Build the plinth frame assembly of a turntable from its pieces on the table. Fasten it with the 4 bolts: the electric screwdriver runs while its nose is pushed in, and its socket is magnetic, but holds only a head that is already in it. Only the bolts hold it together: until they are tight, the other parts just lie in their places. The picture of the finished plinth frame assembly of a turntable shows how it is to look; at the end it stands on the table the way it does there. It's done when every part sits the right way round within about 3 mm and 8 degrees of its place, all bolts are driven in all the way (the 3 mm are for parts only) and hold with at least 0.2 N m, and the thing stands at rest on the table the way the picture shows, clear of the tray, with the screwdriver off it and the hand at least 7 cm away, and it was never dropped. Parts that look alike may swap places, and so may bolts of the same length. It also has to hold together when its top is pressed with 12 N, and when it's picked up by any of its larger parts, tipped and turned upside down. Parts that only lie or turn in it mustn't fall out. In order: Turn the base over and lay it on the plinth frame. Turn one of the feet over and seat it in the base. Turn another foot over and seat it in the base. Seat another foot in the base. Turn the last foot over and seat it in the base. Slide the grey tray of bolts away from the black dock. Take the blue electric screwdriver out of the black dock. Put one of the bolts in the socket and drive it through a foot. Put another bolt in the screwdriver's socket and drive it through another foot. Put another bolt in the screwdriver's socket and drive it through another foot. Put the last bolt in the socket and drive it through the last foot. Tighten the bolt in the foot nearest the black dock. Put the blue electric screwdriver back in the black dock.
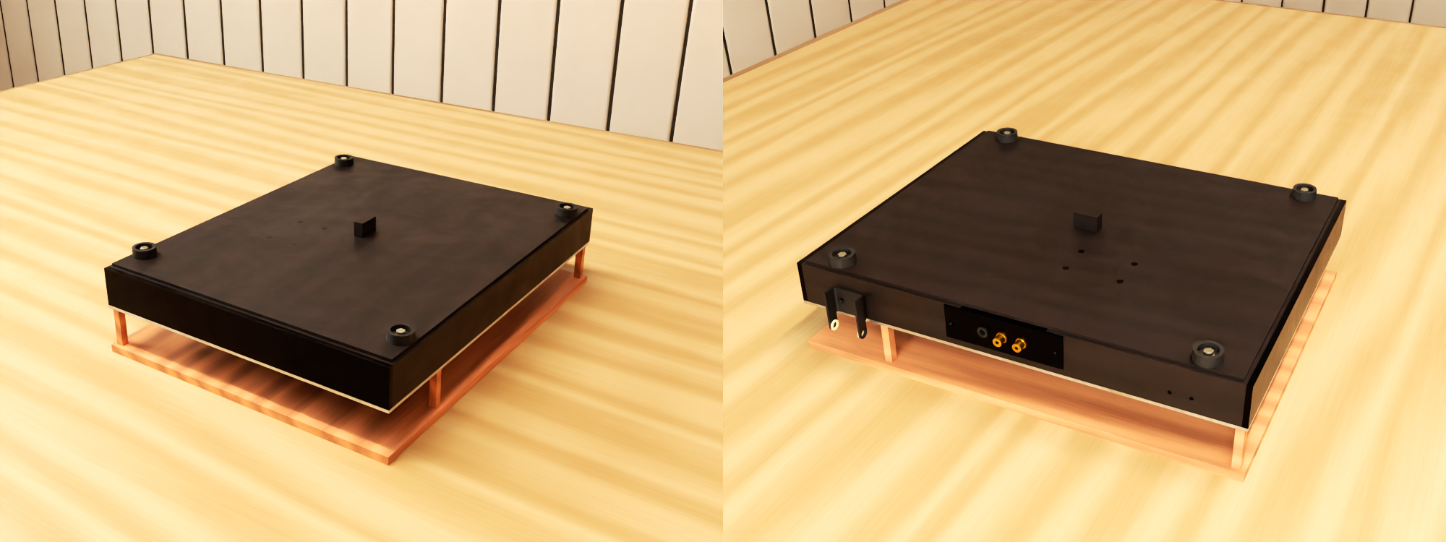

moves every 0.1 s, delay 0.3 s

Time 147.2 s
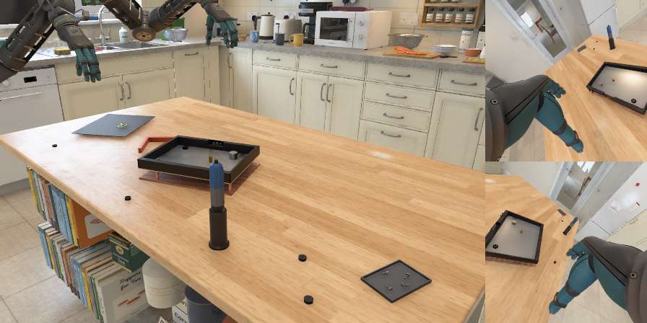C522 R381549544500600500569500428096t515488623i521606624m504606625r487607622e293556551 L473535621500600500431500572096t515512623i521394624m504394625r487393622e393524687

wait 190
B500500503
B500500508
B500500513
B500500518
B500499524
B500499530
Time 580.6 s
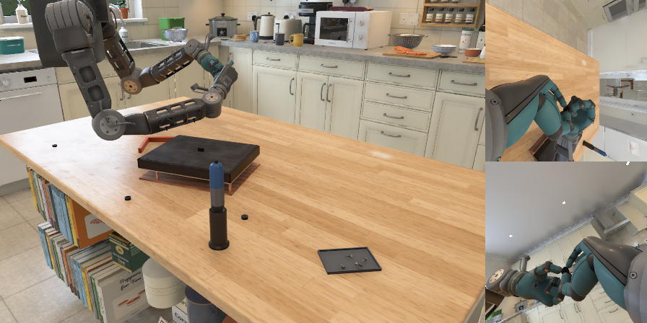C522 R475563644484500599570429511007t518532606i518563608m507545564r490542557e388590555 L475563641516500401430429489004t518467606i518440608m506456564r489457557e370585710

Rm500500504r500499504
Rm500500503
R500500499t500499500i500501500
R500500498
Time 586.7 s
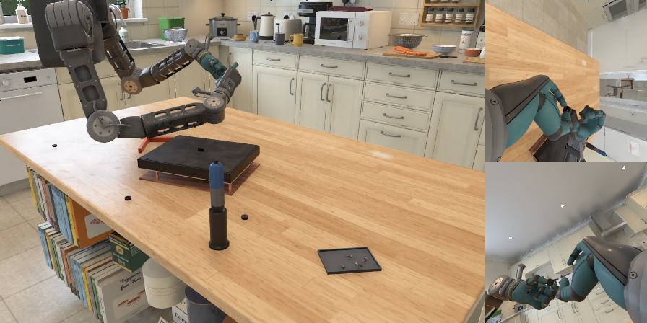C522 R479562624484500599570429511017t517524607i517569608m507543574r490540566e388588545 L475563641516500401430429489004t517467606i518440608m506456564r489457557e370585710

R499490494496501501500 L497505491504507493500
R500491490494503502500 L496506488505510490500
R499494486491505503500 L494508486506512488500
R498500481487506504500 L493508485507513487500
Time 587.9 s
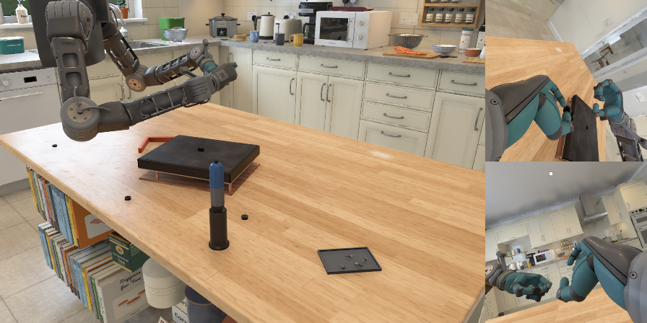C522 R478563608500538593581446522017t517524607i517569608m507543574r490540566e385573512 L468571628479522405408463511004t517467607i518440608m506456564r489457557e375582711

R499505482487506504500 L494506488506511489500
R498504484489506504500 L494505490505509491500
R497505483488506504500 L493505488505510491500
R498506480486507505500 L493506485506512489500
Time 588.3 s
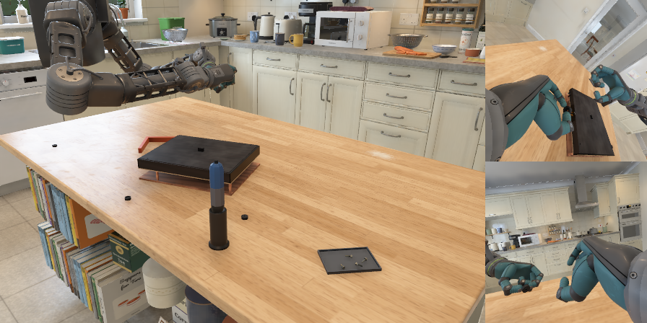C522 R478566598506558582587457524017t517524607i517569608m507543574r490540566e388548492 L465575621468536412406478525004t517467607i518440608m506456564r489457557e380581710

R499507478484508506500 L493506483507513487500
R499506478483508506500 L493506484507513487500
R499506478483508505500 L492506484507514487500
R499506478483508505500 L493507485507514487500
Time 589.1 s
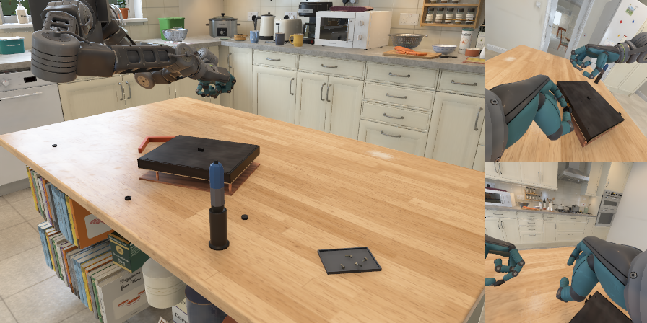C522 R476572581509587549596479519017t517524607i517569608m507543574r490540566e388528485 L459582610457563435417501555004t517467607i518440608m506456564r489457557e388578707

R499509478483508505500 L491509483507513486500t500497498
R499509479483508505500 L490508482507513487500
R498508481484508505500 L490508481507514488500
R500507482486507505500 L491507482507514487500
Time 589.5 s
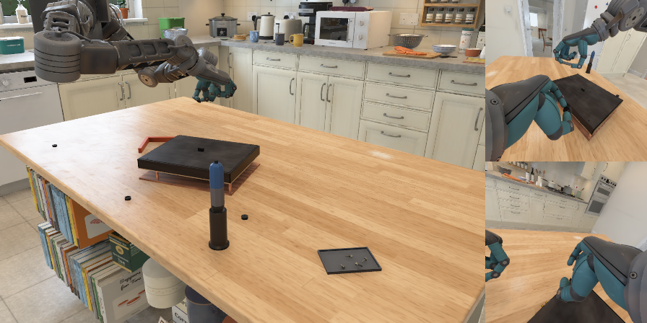C522 R476575570506596527599490511017t517524607i517569608m507543574r490540566e389528485 L455586604460577450430509571004t518467607i518440608m506456564r489457557e393575704

R500506485489505504500 L491508483507513487500
R500505489492503502500 L490508483507513487500
R500503494495502501500 L490509483507514487500
L491508484507514487500
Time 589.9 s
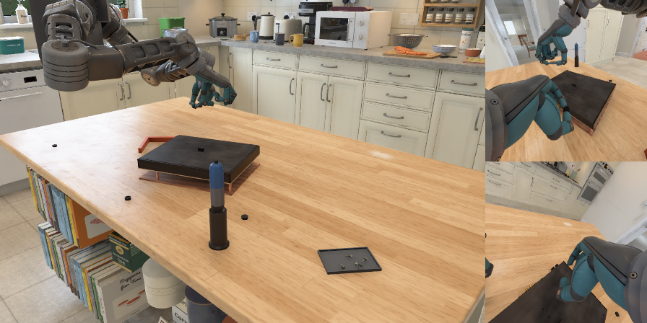C522 R476578563502600508600498503017t517524607i517569608m507543574r490540566e392533487 L452589598465587464444512582004t517467607i518440608m506456564r489457557e397573700

L492507485507513487500
L493507485507513487500
R499500500 L491509484507513487500
L491511484507513487500
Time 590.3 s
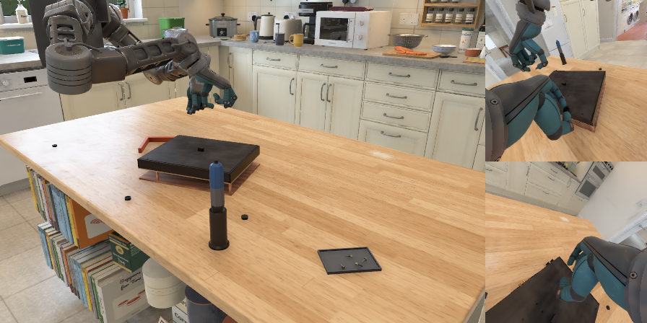C522 R476580559500600500600500499017t517524607i517569608m507543574r490540566e393535488 L449593592477595479464512592004t517467607i518440608m506456564r489457557e401571695

L491512486506511489500
L493513489504509492500
L495512493502506495500
L497510496501503497500
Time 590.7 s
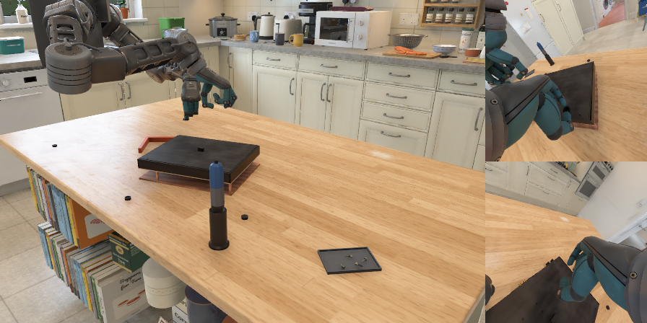C522 R476580559500600500600500499017t517524607i517569608m507543574r490540566e393535488 L445597585494600493486506599004t517467607i518440608m506456564r489457557e404568690

L499507499
hold
Li501504499
L500500500
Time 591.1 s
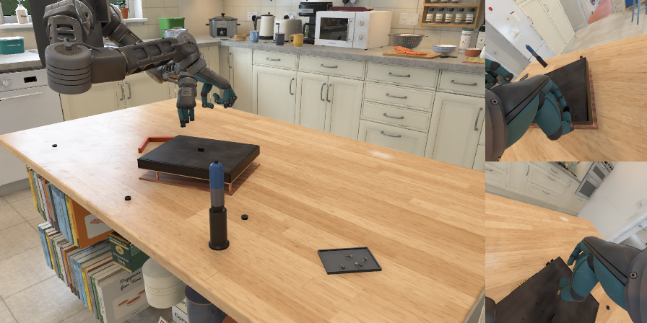C522 R476580559500600500600500499017t517524607i517569608m507543574r490540566e393535488 L444602583500600496493504600004t517467607i518440608m506456564r489457557e405568688

hold
Li500504498
hold
hold
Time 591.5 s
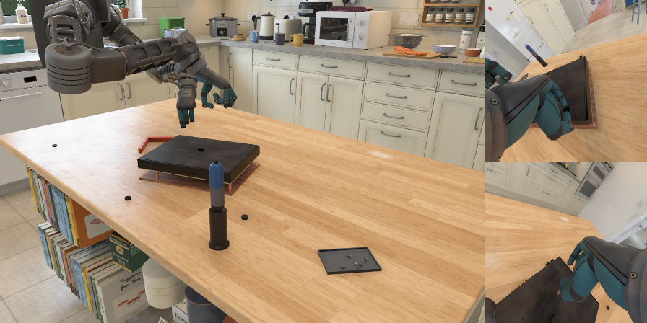C522 R476580559500600500600500499017t517524607i517569608m507543574r490540566e393535488 L444602583500600496493504600004t517467606i519440608m506456564r489457557e404568688

hold
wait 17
L500503500
L501506499
L501511499
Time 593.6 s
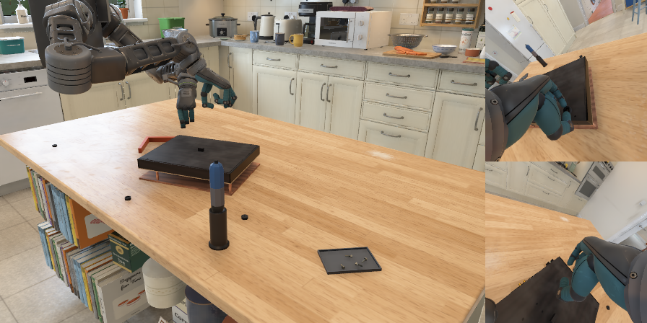C522 R476580559500600500600500499017t517524607i517569608m507543574r490540566e393535488 L444602583500600496493504600004t517467606i518440608m506456564r489457557e404568688

L501513499
L501513500
L501511501
L501508501
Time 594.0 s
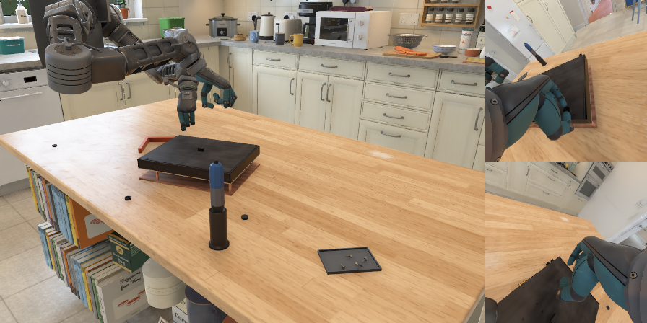C522 R476580559500600500600500499017t517524607i517569608m507543574r490540566e393535488 L444605583500600496493504600004t517467606i518440608m506456564r489457557e404569687

L500505500
L500502500
hold
hold
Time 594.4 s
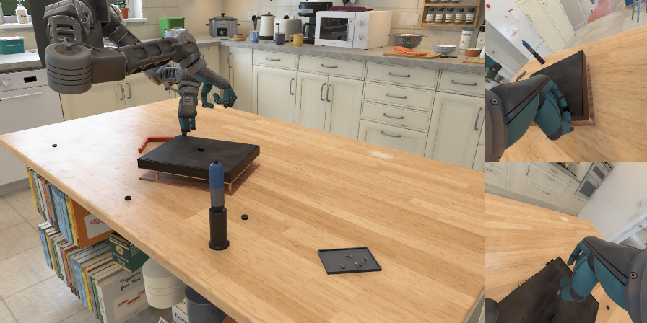C522 R476580559500600500600500499017t517524607i517569608m507543574r490540566e393535488 L444609583500600496493504600004t517467606i518440608m506456564r489457557e403570687

hold
Li501505497
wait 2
Li501504498
hold
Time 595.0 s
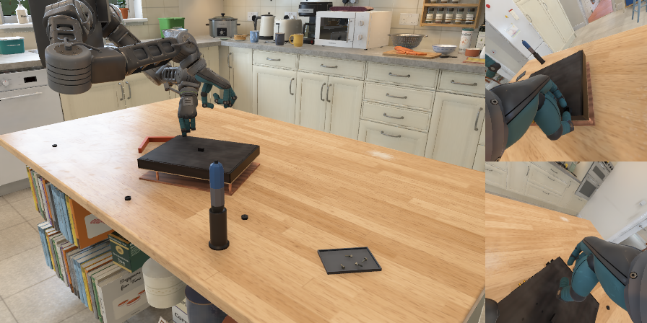C522 R476580559500600500600500499017t517524607i517569608m507543574r490540566e393535488 L444610583500600496493504600004t517467606i518440608m506456564r489457557e403570687

L500501500
L500502500
L500503500
L500500500
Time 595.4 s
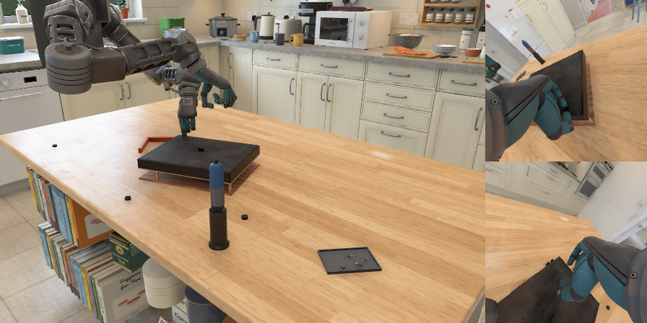C522 R476580559500600500600500499017t517524607i517569608m507543574r490540566e393535488 L444610583500600496493504600004t517467606i518440608m506456564r489457557e403570687

hold
hold
hold
hold
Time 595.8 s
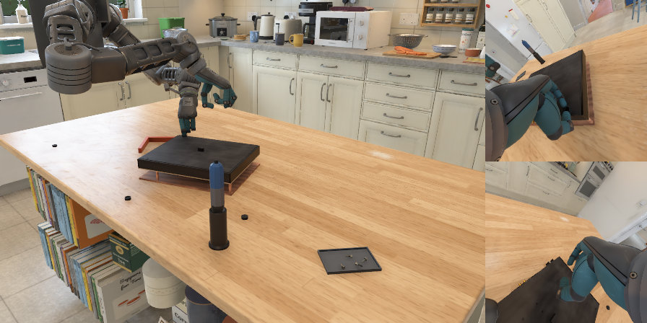C522 R476580559500600500600500499017t517524607i517569608m507543574r490540566e393535488 L444610583500600496493504600004t517467606i518440608m506456564r489457557e403570687

Li501505497
hold
hold
hold
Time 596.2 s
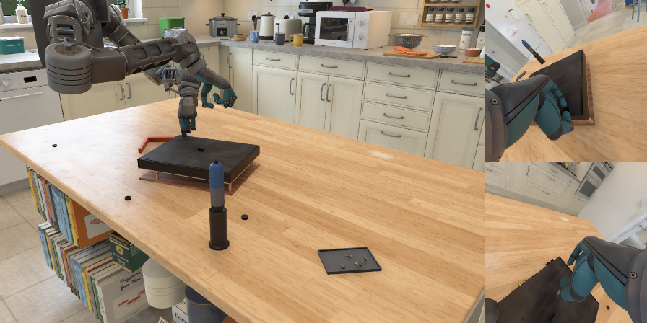C522 R476580559500600500600500499017t517524607i517569608m507543574r490540566e393535488 L444610583500600496493504600004t517467606i518440608m506456564r489457557e403570687

hold
Lt499499498i500504498m500500501r500500501
Lt499499499i500503499
Lm500500502r500501502
Lt500500499m500500503r500501502
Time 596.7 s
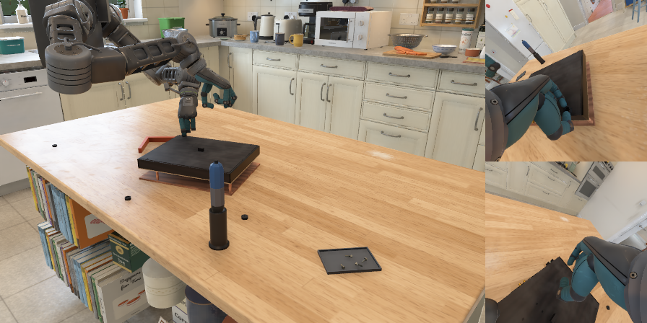C522 R476580559500600500600500499017t517524607i517569608m507543574r490540566e393535488 L444610583500600496493504600004t517467606i518440608m506456564r489457557e403570687

Lt500500499r500501503
Li500502499m500500503
hold
Lr500500501
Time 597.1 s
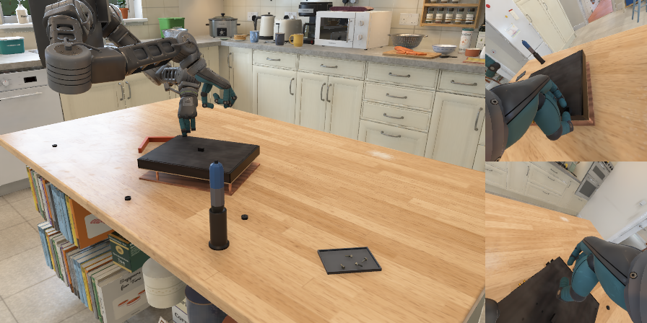C522 R476580559500600500600500499017t517524607i517569608m507543574r490540566e393535488 L444610583500600496493504600004t517467606i518440608m506456566r489458559e403570687

Lm500500501r501501501
Lm500500501
Li500501500r500500501
Li500501500m500500499r499499499
Lt500502500i500498500m500500499
Lt500504500i500496499
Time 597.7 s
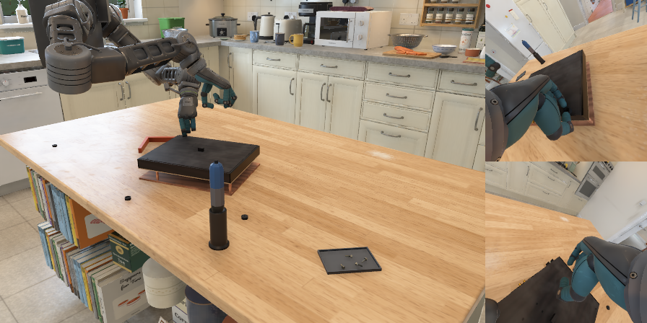C522 R476580559500600500600500499017t517524607i517569608m507543574r490540566e393535488 L444610583500600496493504600004t517468606i518441608m507456570r490460562e403570687

Lt499506502i499495500
Lt500503500i499495500m500500503r500501502
Lm500500504r501501504
Lt501499500i500498500m500500504
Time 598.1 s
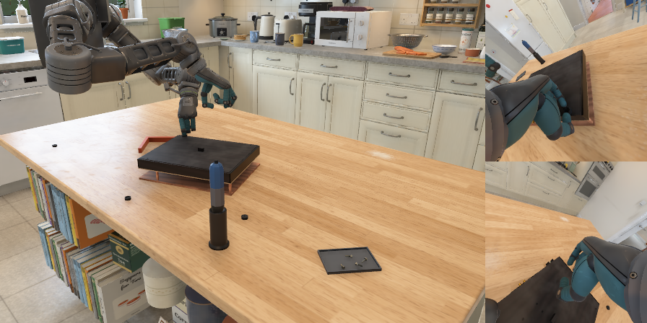C522 R476580559500600500600500499017t517524607i517569608m507543574r490540566e393535488 L444610583500600496493504600008t517471606i518438608m507456569r489458561e403570687

Lt501500500i500499500r500500503
L499498500i500499500
L500496500t500502500i500498500m500500501r500500501
L501492500
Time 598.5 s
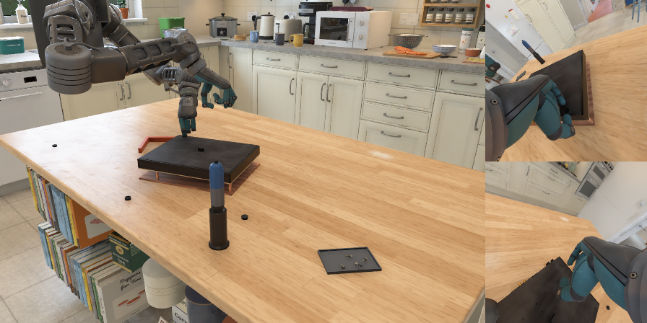C522 R476580559500600500600500499017t517524607i517569608m507543574r490540566e393535488 L444610583500600496493504600012t517473606i517434608m507456573r490460565e403570687

L502488500
L504484499
L505483499
L505486500
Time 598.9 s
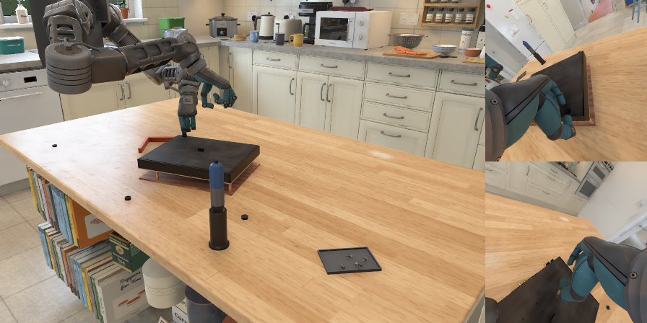C522 R476580559500600500600500499017t517524607i517569608m507543574r490540566e393535488 L445608583500600496493504600015t517474606i517432608m507456574r490460566e403570687

L503490500
hold
hold
hold
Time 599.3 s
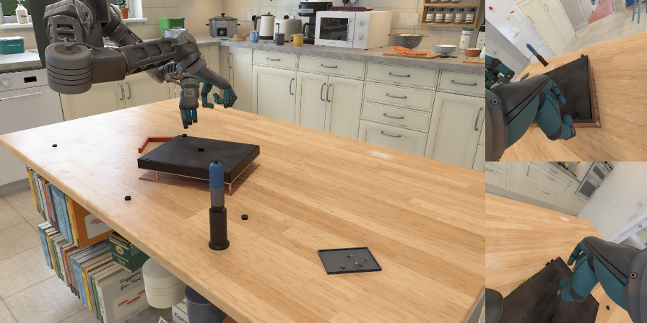C522 R476580559500600500600500499017t517524607i517569608m507543574r490540566e393535488 L446602583500600496493504600015t517475606i517432608m507456574r490460566e405568687

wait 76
B500500499
B500500492
B500500477
B500500460
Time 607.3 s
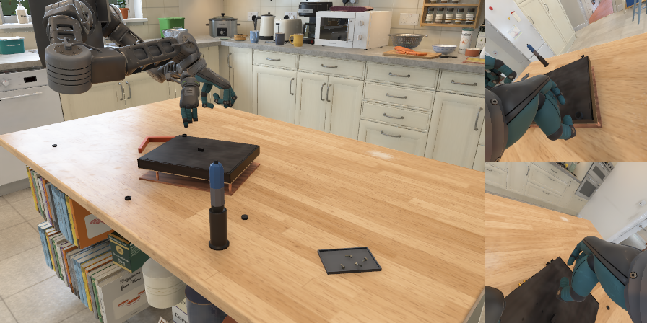C522 R476580559500600500600500499017t517524607i517569608m507543574r490540566e393535488 L446601583500600496493504600015t517475606i517432608m507456574r490460566e406567687

B500500445
B500500435
B500500428
B500500426
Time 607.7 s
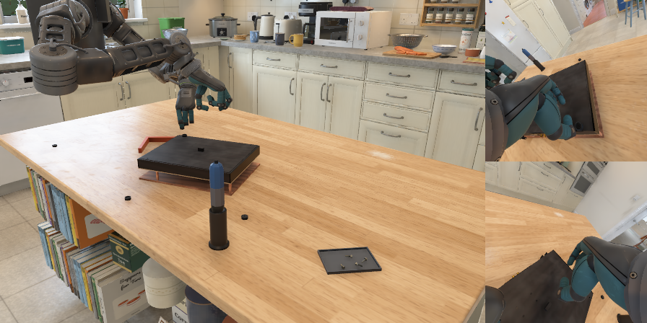C522 R472580552500600500600500494017t517524607i517569608m507543574r490540566e385535486 L444601577500600496499504600015t517475606i517432608m507456574r490460566e409567683

B500500429
B501500437
B501500448
B500500462
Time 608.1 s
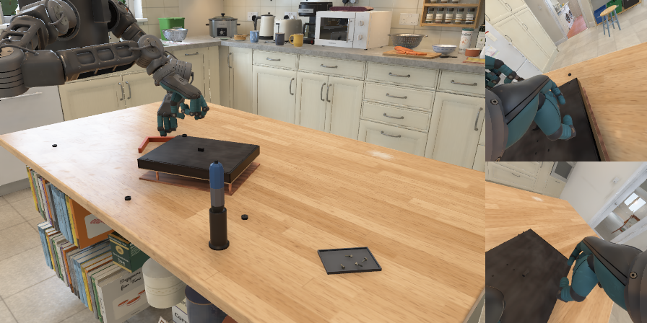C522 R454580526500600500596500472017t517524607i517569608m507543574r490540566e358535481 L432601556499600496521504598015t517475606i517432608m507456574r490459566e420567670

B499500478
hold
hold
hold
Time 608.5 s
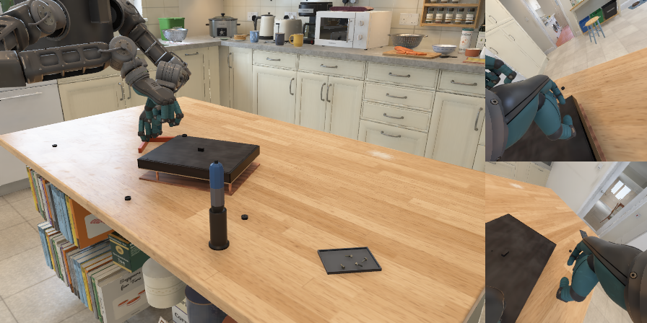C522 R440580512500600500591500459017t517524607i517569608m507543574r490540566e336535481 L422601545499600496534504594015t517475606i517432608m507456574r490459566e427567658

hold
hold
hold
hold
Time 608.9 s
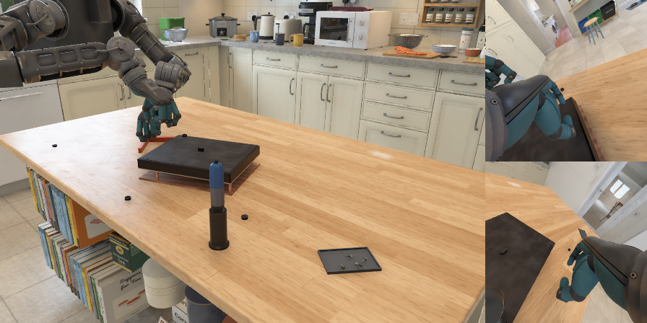C522 R439580512500600500591500459017t517524607i517569608m507543574r490540566e335535481 L422601545499600496534504594015t517475606i517432608m507456574r490460566e427567657

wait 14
R501500499
R504503496500501500500 L500497500
R509506492500502500500 L501493501
R517511486500503500500 L505488504500498500500
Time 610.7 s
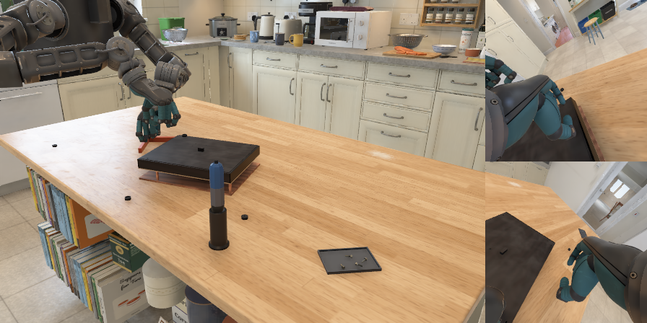C522 R439580512500600500591500459017t517524607i517569608m507543574r490540566e334535481 L422601545499600496534504594015t517475606i517432608m507456574r490460566e427567657

R525515481500505499500 L511486508500495500500
R532519478499506499500 L520487515500492500500
R537522475499507499500 L528489521501488500500
R539524473499507499500 L535493528501485500500
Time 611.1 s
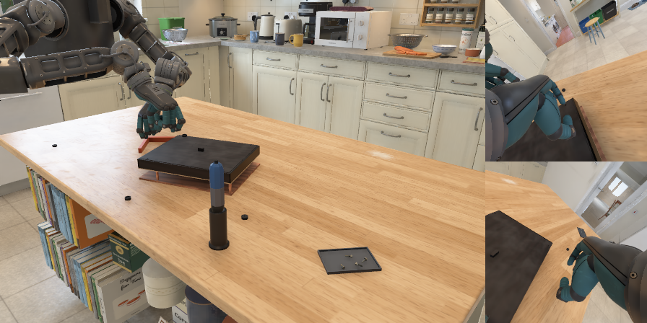C522 R444583507500600500590500456017t517524607i517569608m507543574r490540566e337539482 L423598546499600496533504594015t517475606i517432608m507456574r490460566e428566657

R539524471499508499500 L539496532500483500500
R538524471499508499500 L541497534500482501500
R537524472499508499500t500501500i500499500 L541495533500482501500
R537525471499507499500 L539495534501482500500
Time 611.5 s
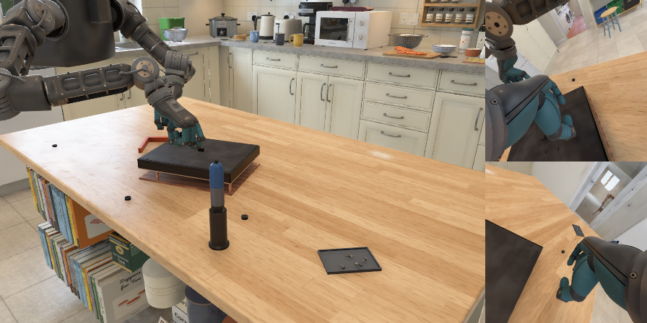C522 R459592497501600499585499447017t517524607i517569608m507543574r490540566e347550487 L435594555499600497515503599015t517475606i517432608m507456574r490460566e431566665

R537526470499508499500 L536496537501482500500
R538526470499508499500 L534496540501481500500
R537526471499508499500 L535496541501481500500
R533524474499507498500 L534495540501481500500
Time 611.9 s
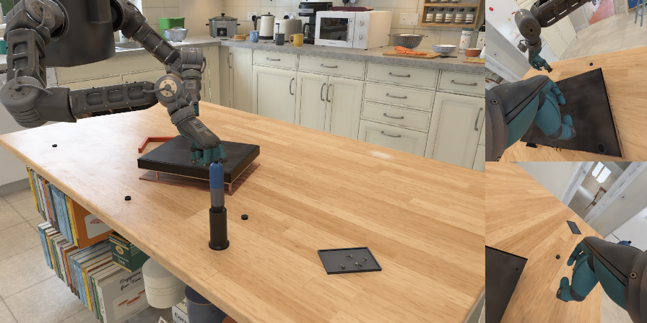C522 R472601487501600499579498439016t517525607i517569608m507543574r490540566e361557494 L449592567499600497493503600015t517475606i517432608m507456574r490460566e432566678

R528523477498506498500 L532495540500482500500
R520521482498504499500 L525495542500482500500
R514519487499503499500 L521494544501481500500
R507515493 L520496545501481500500
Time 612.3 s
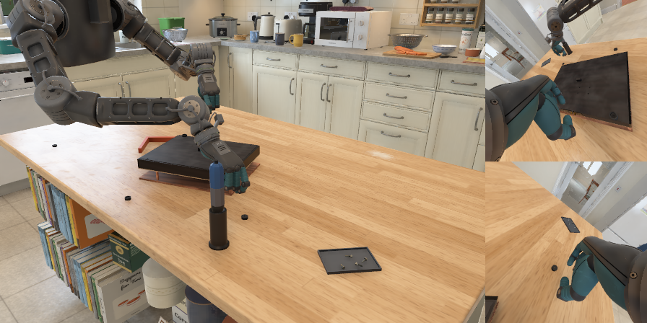C522 R488612474502600498572497431016t517525607i517568608m507543574r490540566e377558503 L465590586500600497464502593015t517475606i517432608m507456574r490459566e431566691

R503511497 L521497545501481501500
L519497547501481501500
L515495549501481500500
L511495549501481500500
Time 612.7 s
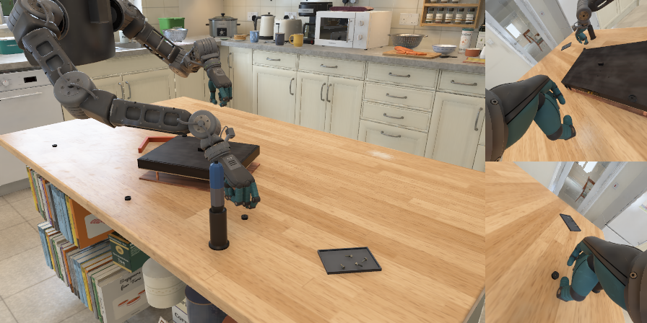C522 R494619470503600497570496428016t517525607i517568608m507543574r490540566e387556509 L475588604500600498440502580015t517475606i517432608m507456574r490460566e428565704

L508496549501482500500
L506497549501482500500
L505497550501481500500e483485533
L503497551501481500500
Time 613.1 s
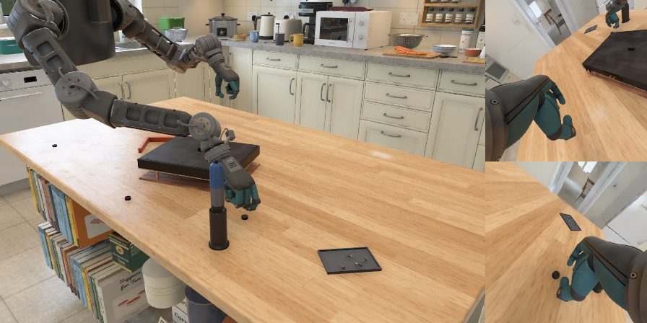C522 R494620470503600497569496428016t517525607i517568608m507543574r490540566e388556510 L480586623500600498421501561015t517475606i517432608m507456574r490460566e423563716

L502497552501482500500
R500501500 L500499552500482501500
L500499551500483501500
R500500500 L499498547501484501500
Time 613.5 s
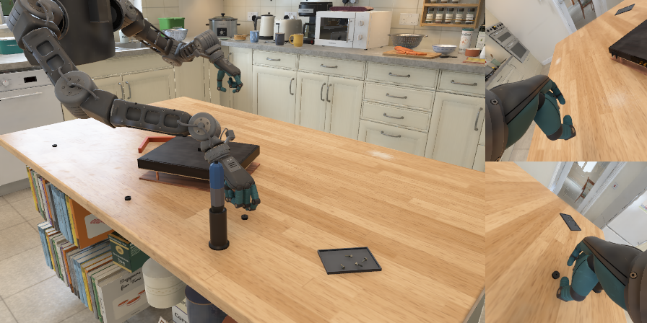C522 R494620470503600497569496428016t517525607i517568608m507543574r490540566e388556510 L482585644501600499408501539015t517475606i517432608m507456574r490460566e416557730

L499497540501487500500
L499498529501490500500
L499499519500494500500
L499499509500497500500
